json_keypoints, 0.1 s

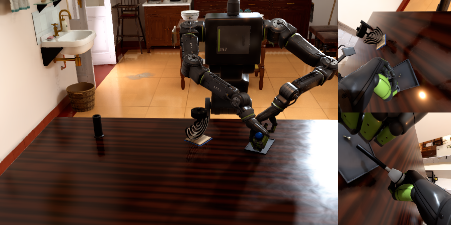R 622 77 51, 45 -21 -87, 15 98 -16, 0, tips 35 64 103, 20 37 69, 6 35 69, -9 31 64, -22 30 61. L 450 138 46, 19 7 -98, 19 98 11, 0, tips 17 -36 106, 19 -57 108, 6 -43 74, -10 -40 66, -21 -39 59. Base. Camera 1986 -103 828, -91 -11 -40, -11 99 -4
{"right": {"points": [568.0, 102.0, 155.1, 620.8, 67.0, 52.7, 623.8, 86.6, 49.5], "thumb": [35.0, 63.5, 102.5], "index": [19.9, 36.8, 68.7], "middle": [5.6, 35.0, 68.9], "ring": [-8.5, 31.4, 64.1], "little": [-21.7, 30.4, 61.5]}, "left": {"points": [427.5, 129.8, 163.8, 452.3, 147.8, 47.4, 448.4, 128.3, 45.2], "thumb": [17.2, -36.3, 106.4], "index": [18.6, -57.5, 107.6], "middle": [5.9, -43.1, 73.8], "ring": [-9.8, -40.5, 66.4], "little": [-21.2, -38.8, 59.4]}, "base": [0.0, 0.0, 0.000]}

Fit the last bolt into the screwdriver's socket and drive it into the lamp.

{"right": {"points": [568.0, 101.9, 156.2, 620.4, 67.2, 53.6, 623.4, 86.7, 50.4], "thumb": [34.1, 65.0, 101.9], "index": [20.6, 43.8, 56.7], "middle": [5.5, 47.0, 59.8], "ring": [-10.3, 41.4, 55.3], "little": [-21.1, 39.4, 47.5]}, "left": {"points": [427.2, 130.0, 163.6, 452.1, 148.3, 47.2, 448.1, 128.3, 45.0], "thumb": [17.3, -36.4, 106.4], "index": [18.5, -57.5, 107.6], "middle": [5.7, -43.2, 73.4], "ring": [-9.8, -40.4, 66.0], "little": [-20.8, -39.0, 59.0]}}
